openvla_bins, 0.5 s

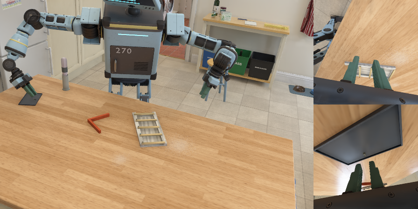R -734 -62 1765, 56 79 25, 24 -45 86, 17. L 250 -54 1613, -42 81 41, 6 48 -88, 30. Base. Camera 1665, 8 -87 -48

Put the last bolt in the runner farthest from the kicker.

126 134 133 129 130 129 39 128 128 128 128 128 128 69 128 128 128
